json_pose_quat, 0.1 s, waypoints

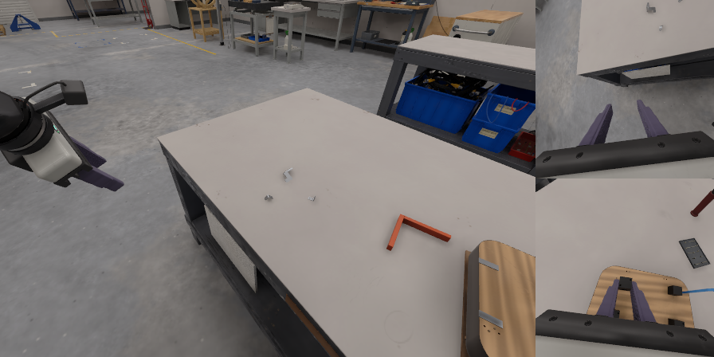R 358 -635 134, -31 -42 -85, -86 50 7, 27. L 513 342 257, 53 5 -85, -59 -69 -41, 57. Base. Camera 154 3 562, 76 2 -66, 3 -100 0
{"right": {"position": [0.358, -0.635, 0.134], "rotation": [0.250, 0.489, -0.829, 0.105], "gripper": 0.027}, "left": {"position": [0.513, 0.342, 0.257], "rotation": [0.127, -0.888, 0.369, -0.243], "gripper": 0.057}, "base": [0.000, 0.000, 0.000]}

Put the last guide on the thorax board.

{"right": {"position": [0.352, -0.658, 0.117], "rotation": [0.262, 0.471, -0.831, 0.140], "gripper": 0.000}, "left": {"position": [0.513, 0.341, 0.257], "rotation": [0.121, -0.887, 0.373, -0.244]}, "base": [0.000, 0.000, -0.001]}
